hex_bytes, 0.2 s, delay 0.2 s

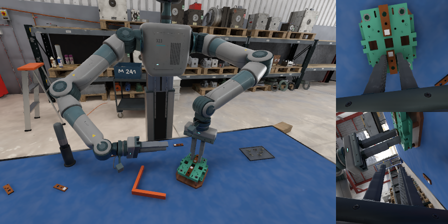R 0 444 554, 96 11 27, -22 87 44, 28. L 148 492 535, 0 100 -1, -87 0 49, 22. Base. Camera 551, 2 44 90, 100 -4 0

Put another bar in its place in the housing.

73B8418E85AF73A5FAB3A7507AD7135C27D86A7D36800800800
